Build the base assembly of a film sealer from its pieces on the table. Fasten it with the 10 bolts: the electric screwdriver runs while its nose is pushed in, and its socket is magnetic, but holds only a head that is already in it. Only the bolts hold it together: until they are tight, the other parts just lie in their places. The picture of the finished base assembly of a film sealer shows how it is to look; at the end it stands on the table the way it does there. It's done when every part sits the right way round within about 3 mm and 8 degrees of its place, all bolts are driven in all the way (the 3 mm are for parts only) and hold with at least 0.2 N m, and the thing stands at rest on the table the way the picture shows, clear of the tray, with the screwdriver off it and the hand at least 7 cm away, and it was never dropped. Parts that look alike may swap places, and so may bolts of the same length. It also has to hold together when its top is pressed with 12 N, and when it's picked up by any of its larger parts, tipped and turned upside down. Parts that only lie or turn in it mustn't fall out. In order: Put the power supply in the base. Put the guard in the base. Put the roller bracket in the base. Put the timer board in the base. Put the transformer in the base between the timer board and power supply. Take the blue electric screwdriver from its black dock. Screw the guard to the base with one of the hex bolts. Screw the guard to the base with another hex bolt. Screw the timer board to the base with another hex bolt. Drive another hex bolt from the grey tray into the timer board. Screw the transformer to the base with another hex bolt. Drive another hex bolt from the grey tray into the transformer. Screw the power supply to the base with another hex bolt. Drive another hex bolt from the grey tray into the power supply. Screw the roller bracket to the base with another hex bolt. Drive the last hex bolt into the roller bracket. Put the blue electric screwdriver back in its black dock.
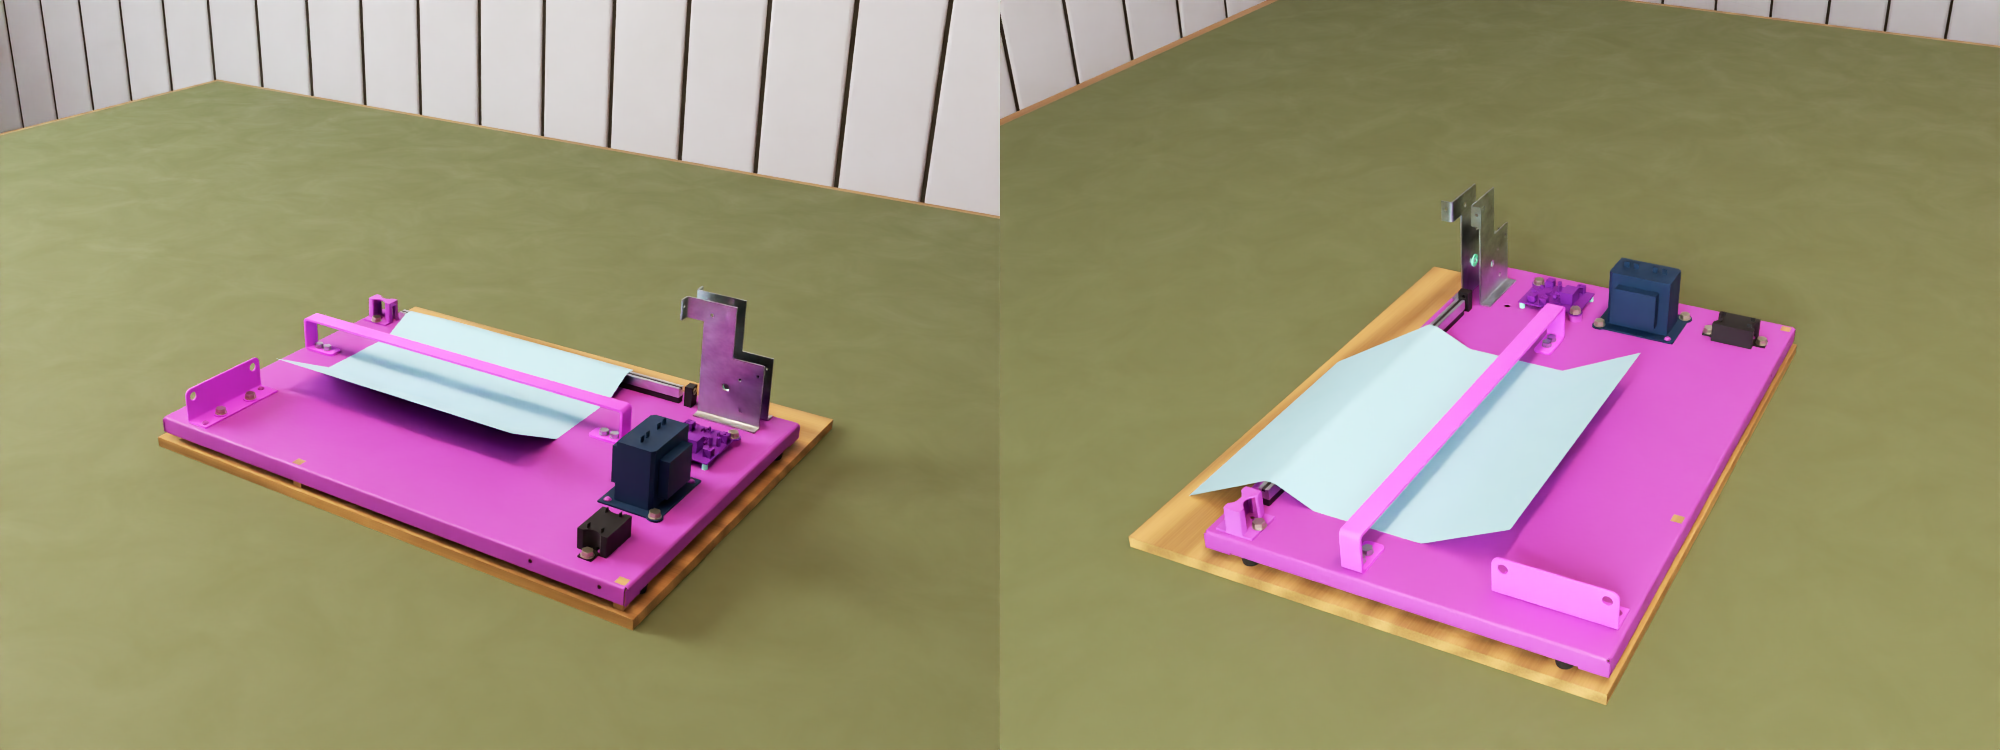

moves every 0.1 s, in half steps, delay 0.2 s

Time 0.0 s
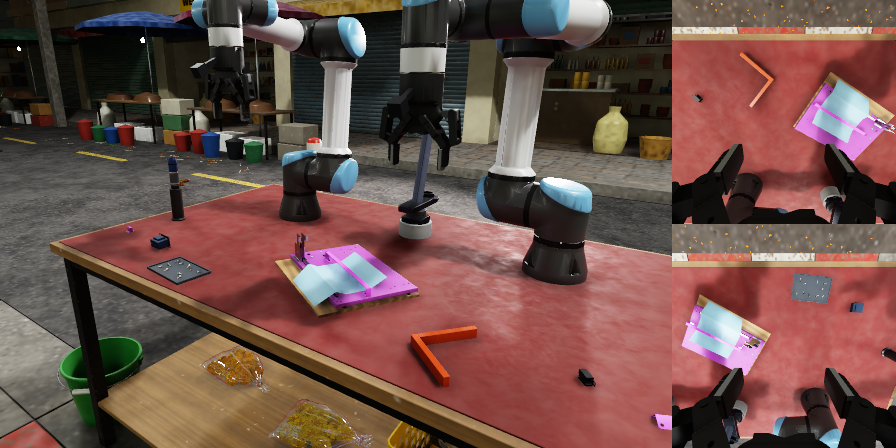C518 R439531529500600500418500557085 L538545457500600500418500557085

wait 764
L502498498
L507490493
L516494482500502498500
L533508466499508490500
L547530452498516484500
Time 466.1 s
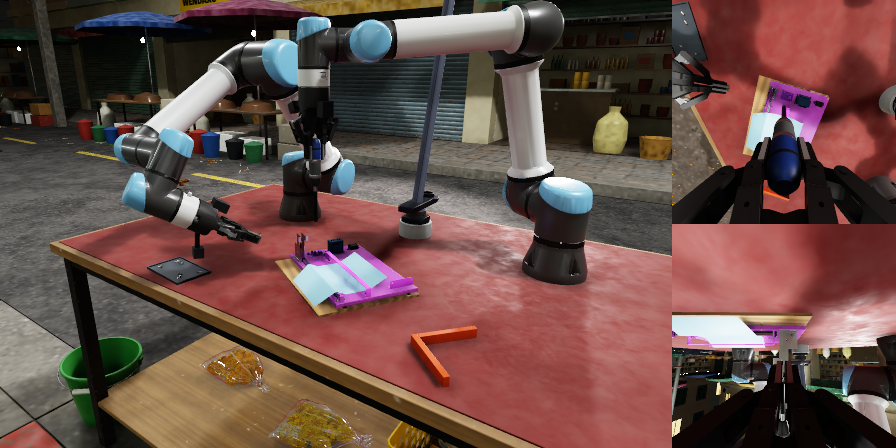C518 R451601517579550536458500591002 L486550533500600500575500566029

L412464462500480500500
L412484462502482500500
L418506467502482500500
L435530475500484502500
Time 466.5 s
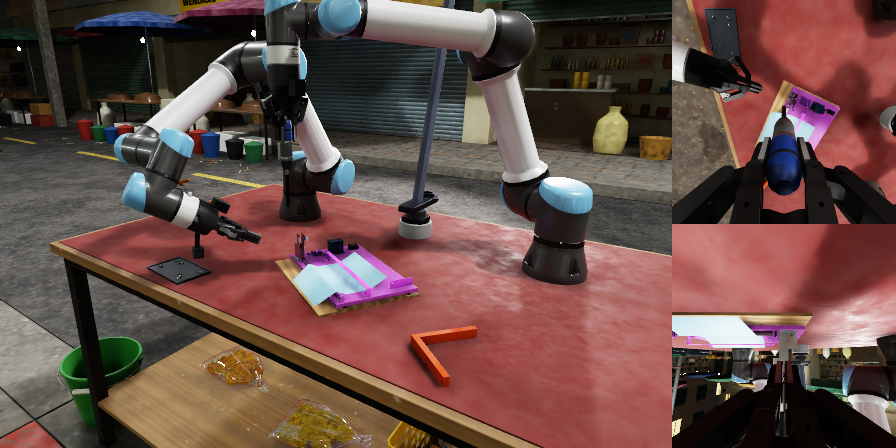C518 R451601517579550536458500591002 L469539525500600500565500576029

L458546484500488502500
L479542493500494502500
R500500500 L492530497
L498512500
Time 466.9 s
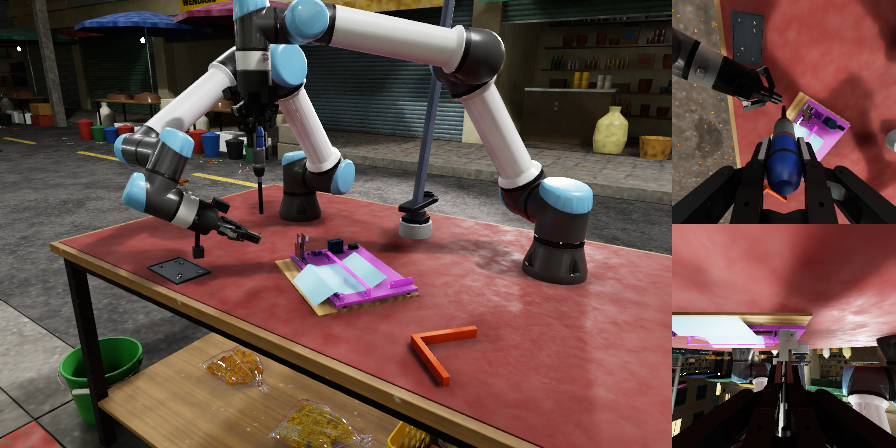C518 R451601517579550536458500591002 L454545519500600501555499583029

hold
hold
hold
hold
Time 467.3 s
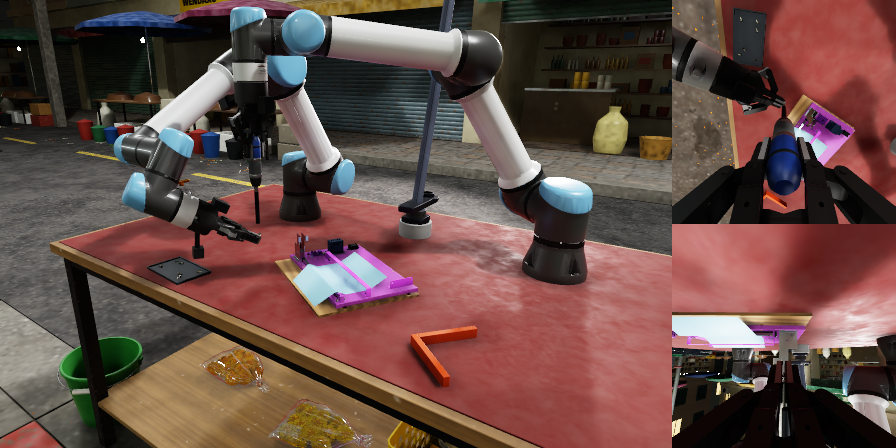C518 R451601517579550536458500591002 L453549519499600501555500584029

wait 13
L500500500
L500504500
L502510498
L502514498
L502516498
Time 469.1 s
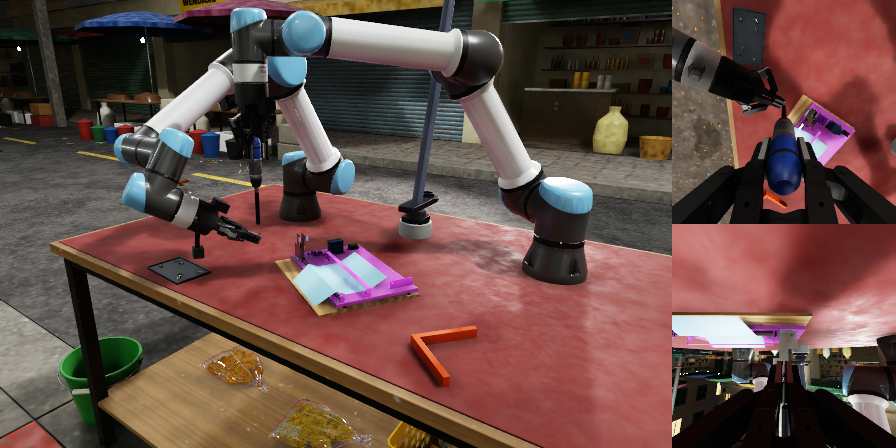C518 R451601517579550536458500591002 L453550519500600501555500584029

L502518498
L502514498
L502508500
hold
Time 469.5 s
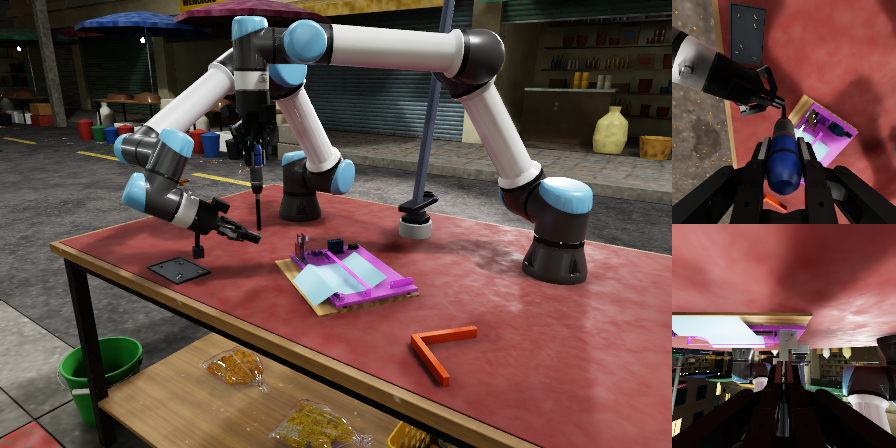C518 R451601517579550536458500591002 L454554518500600501555500584029

L500500500
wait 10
L500502500
L500506502
L500506502
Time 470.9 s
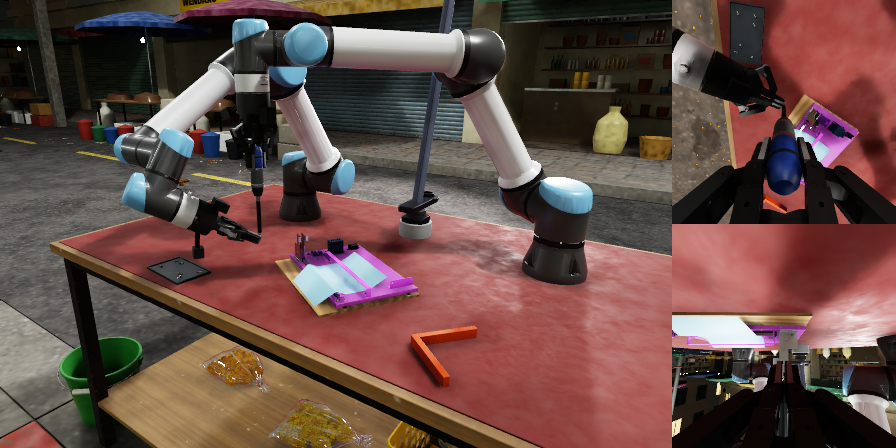C518 R451601517579550536458500591002 L454555518500600501555500584029

hold
R500498500
hold
hold
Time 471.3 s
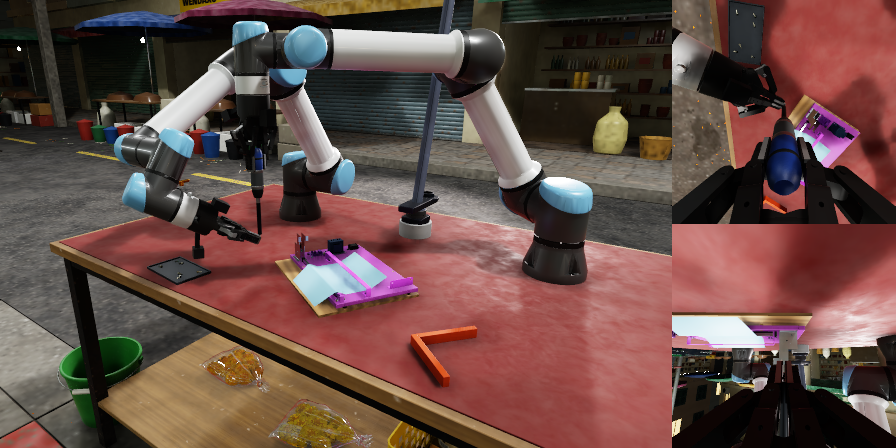C518 R451601517579550536458500591002 L454556519500600500555500584029

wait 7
R500500500500500500504
hold
hold
hold
hold
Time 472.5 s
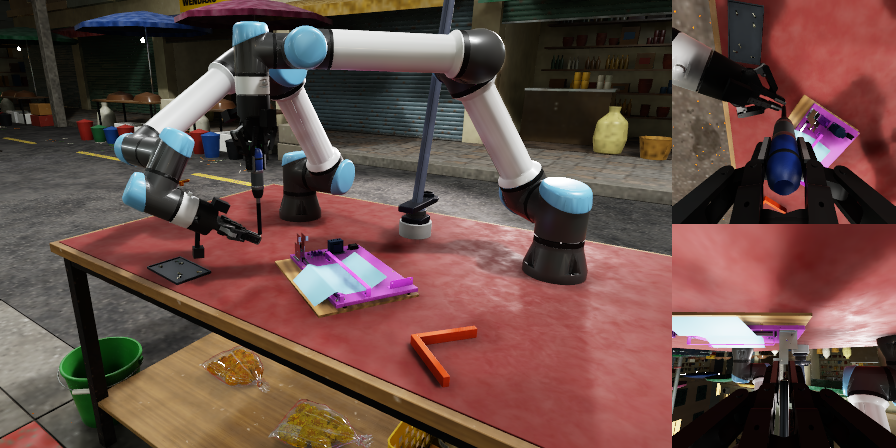C518 R451601517579550536458500591010 L454556519500600501555500584029

hold
hold
hold
hold
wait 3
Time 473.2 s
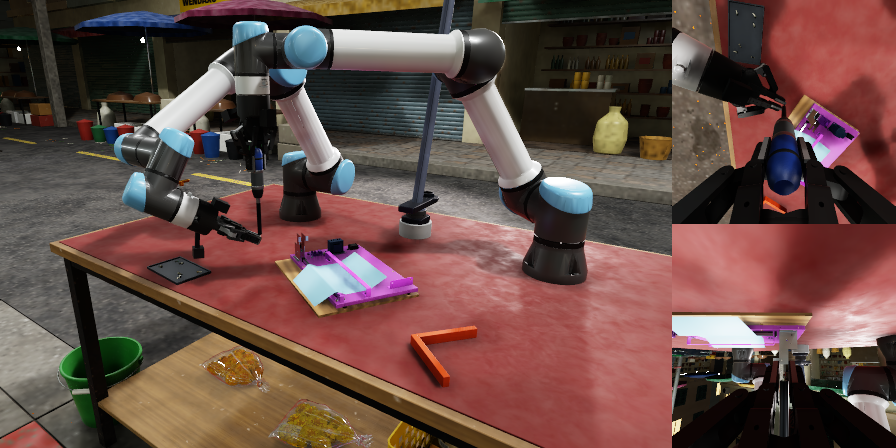C518 R451601517579550536458500591010 L454556519500600501555500584029

hold
hold
hold
hold
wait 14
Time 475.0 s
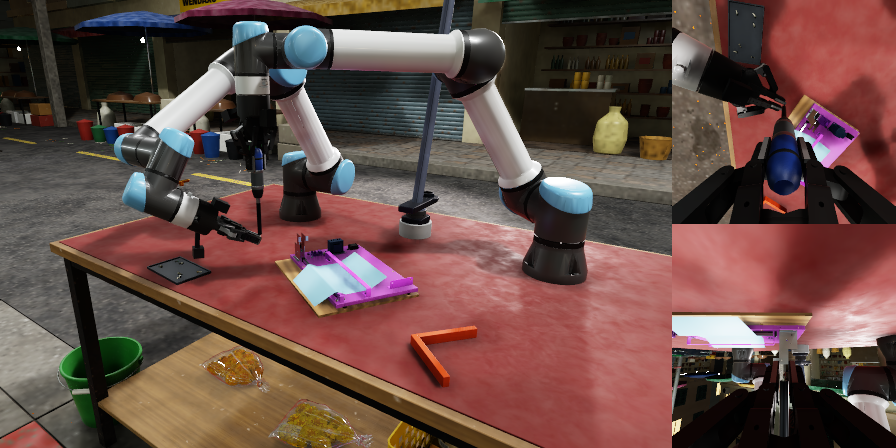C518 R451601517579550536458500591010 L454556519500600501555500584029

hold
R498500500
R490502497 L500494500
R481500491 L502488500
R470492486500500502500 L509478505
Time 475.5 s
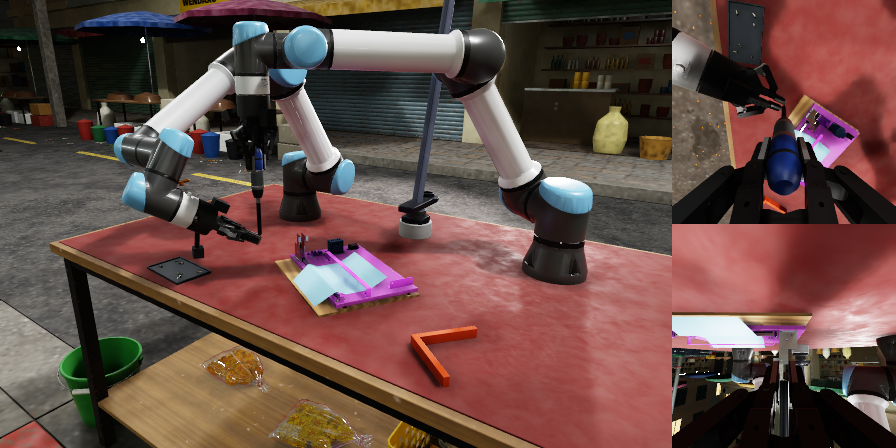C518 R450601517579550536458500591010 L454556519500600501555500584029

R452484482501502508500 L519474512
R432482483499506522500 L535480525500504500500
R414482491497510536500 L552492537500506500500
R403484504498516546500 L567500547500506500500
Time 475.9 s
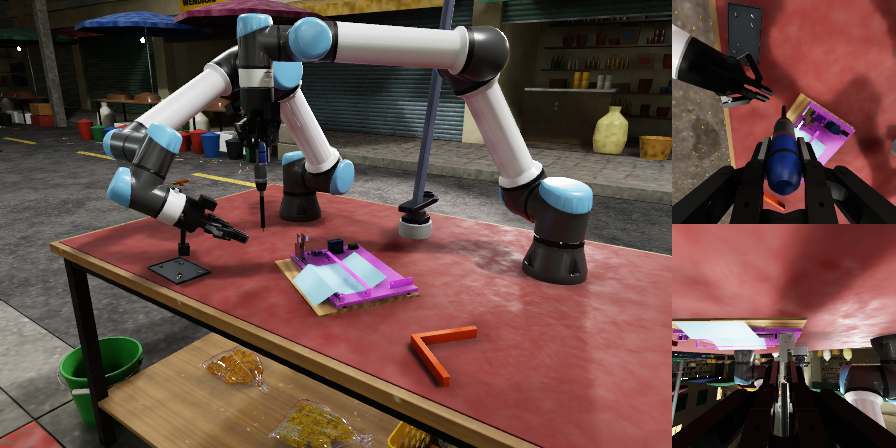C518 R441599514577554535459498591010 L457552521499600501555500584029

R397490517498520550505 L576510554500508500500
R396500523495524552500 L573520556500508500500
R398510525495528554496 L564528551500506498500
R400522527495532554500 L549542541500506498500
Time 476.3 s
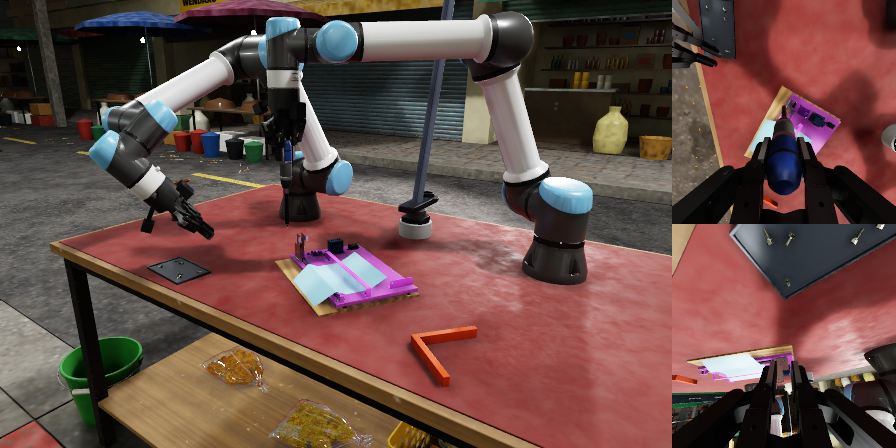C518 R420596515558577526474488596015 L472553531499600501560500580029

R404532528493534554500 L531548524
R406542524491536553500 L517550510
R417548518489538551500 L506540503
R435556516488536547500 L500528498
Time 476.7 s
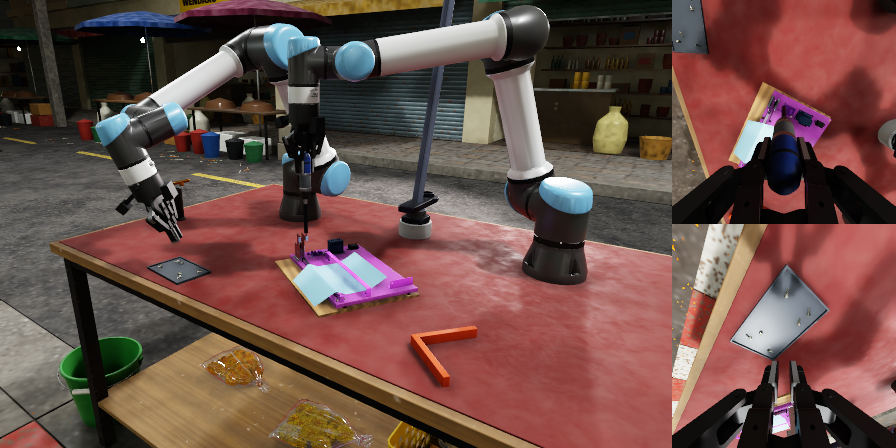C518 R398602521530595511503487599012 L481563539500600501562500578029

R458554515489530539500 L500514498
R479544509493516523500 L500506498
R493528505
R498514502
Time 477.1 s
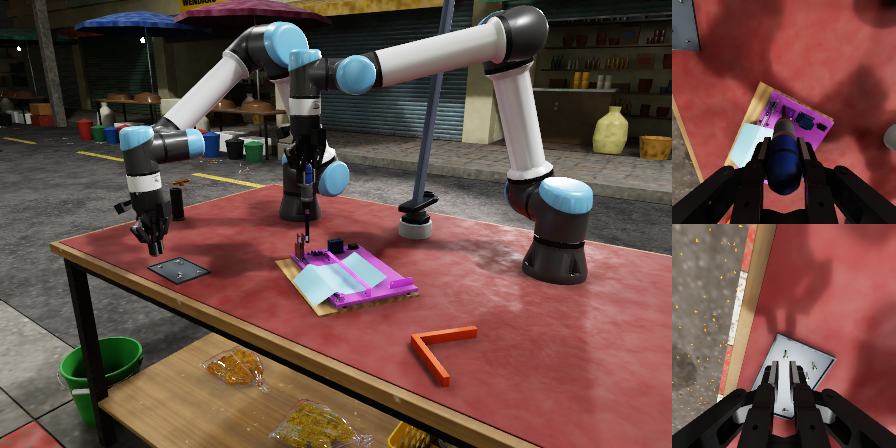C518 R386613524502600500529499596012 L482569538500600501562500578029

R500504500
hold
hold
hold
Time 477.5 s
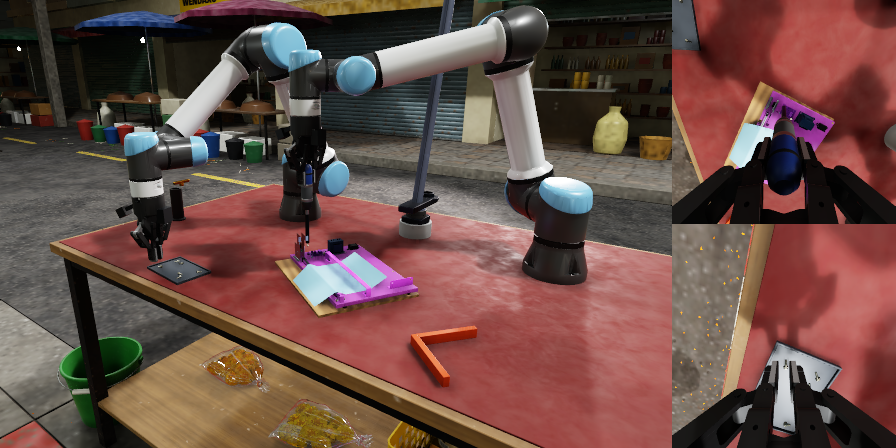C518 R385616525500600500530500595012 L482569538500600501562500578029

hold
hold
hold
hold
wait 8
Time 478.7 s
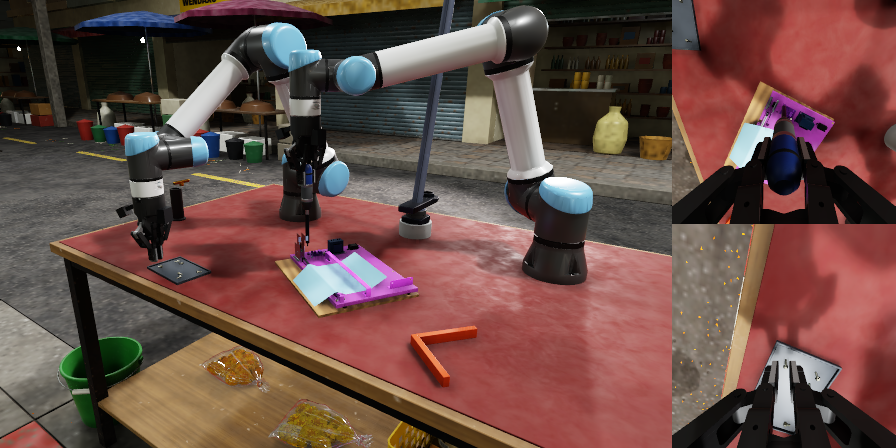C518 R385616525500600500530500596012 L482569538500600501562500578029

hold
hold
hold
hold
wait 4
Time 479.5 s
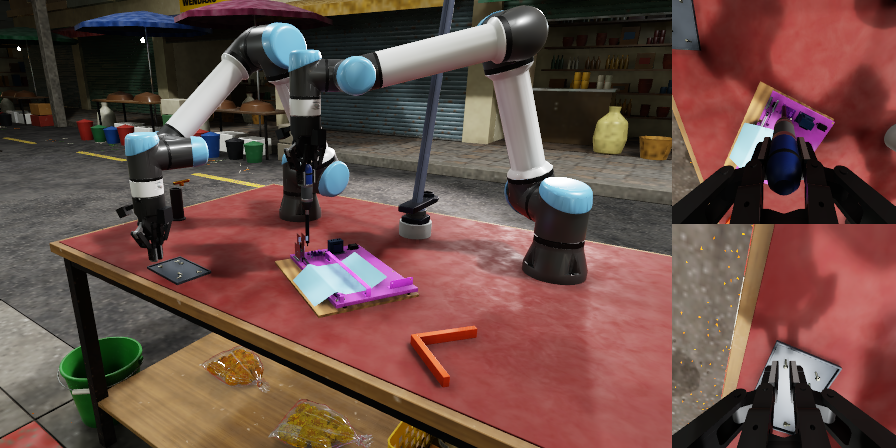C518 R385616525500600500530500596012 L482569538500600501562500578029

hold
hold
hold
hold
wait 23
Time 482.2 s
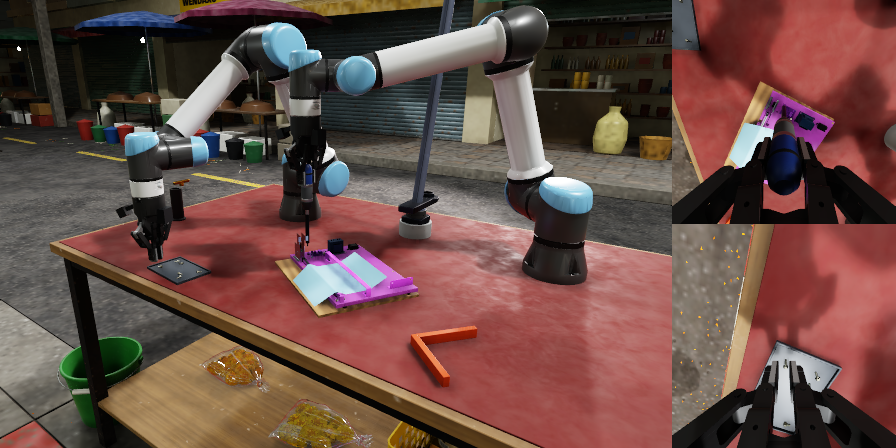C518 R385616525500600500530500596012 L482569538500600501562500578029

hold
hold
hold
hold
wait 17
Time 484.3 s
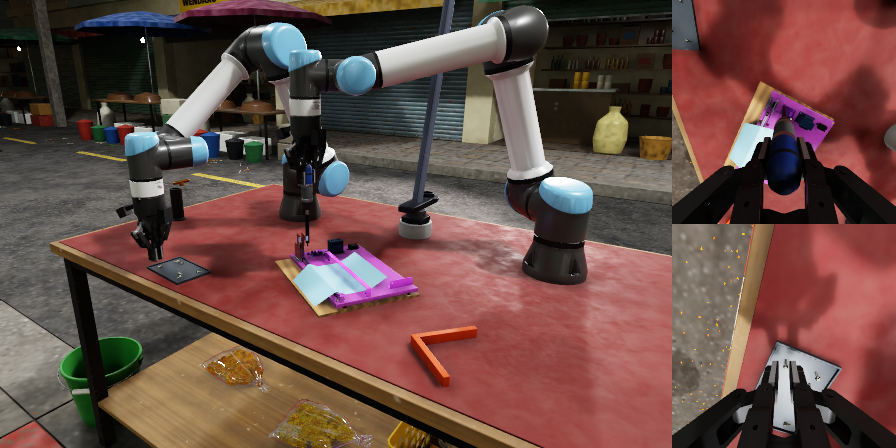C518 R385616525500600500530500596012 L482569538500600501562500578029

hold
hold
hold
hold
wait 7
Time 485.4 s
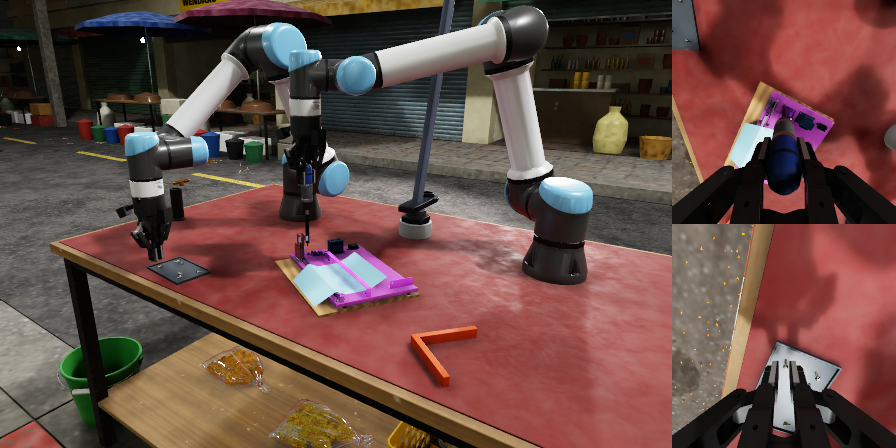C518 R385616525500600500530500596012 L482569538500600501562500578029

hold
hold
hold
hold
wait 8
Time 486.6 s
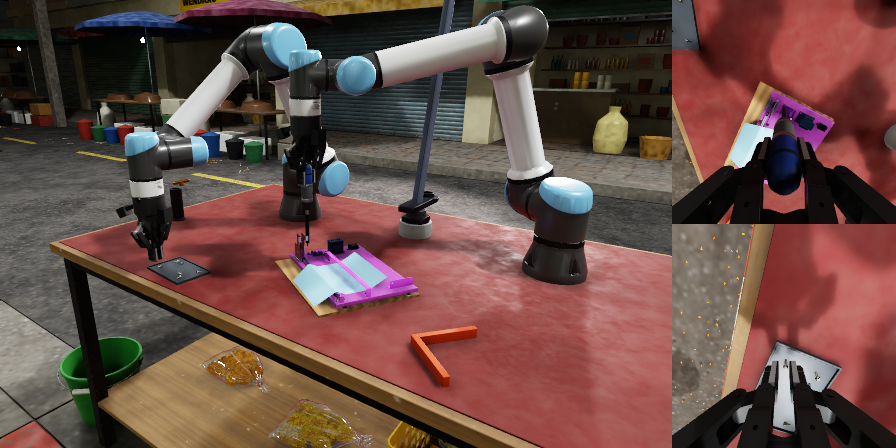C518 R385616525500600500530500596012 L482569538500600501562500578029

hold
hold
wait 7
R504498502500502500500 L500502500
R508500501 L500506500
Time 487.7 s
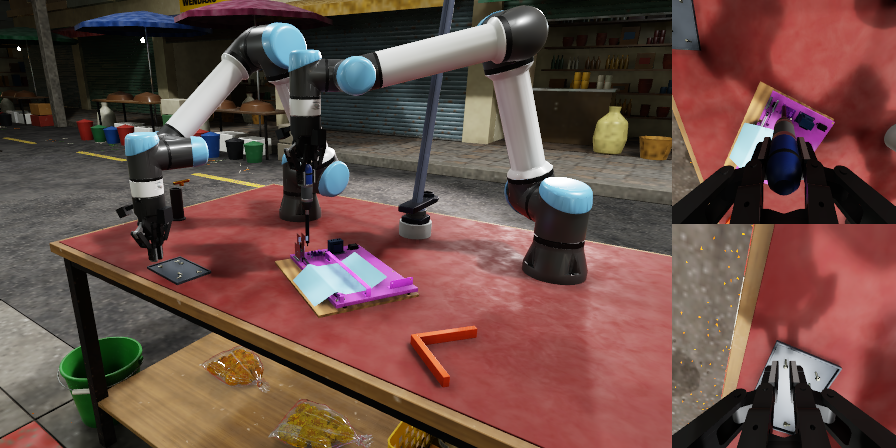C518 R385616525500600500530500596012 L482569538500600501562500578029

R510504497 L502510500
R513508496 L502512500
R512510498 L502512500
R510514499 L502512498
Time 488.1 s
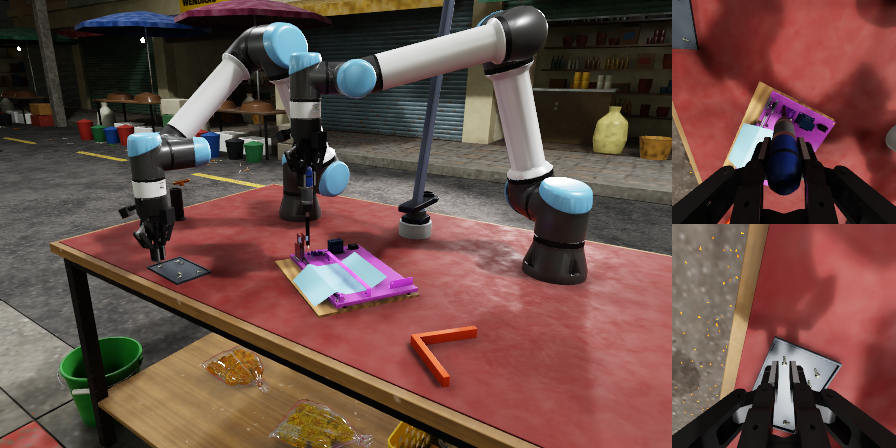C518 R387616524500600500530500595012 L482571538500600501562500578029

R506514499 L502508498
R504514499 L502504500
R502510500
R500508500
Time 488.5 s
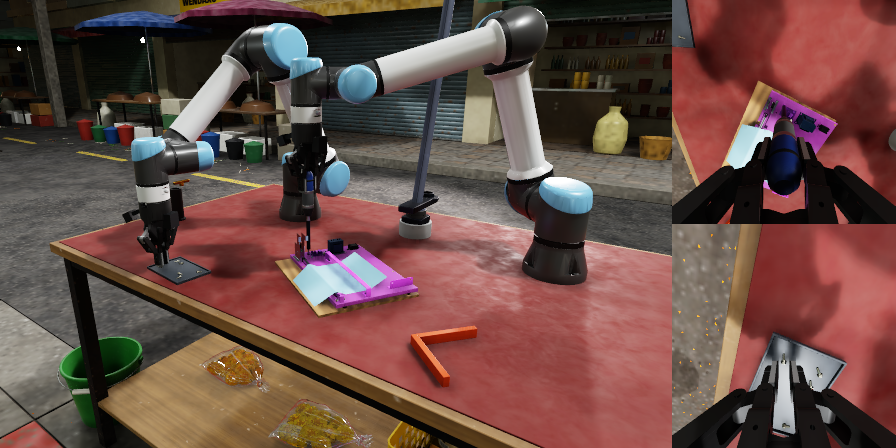C518 R389619524500600500530500595012 L482573538500600501562500578029

hold
R500502500
R500502500
hold
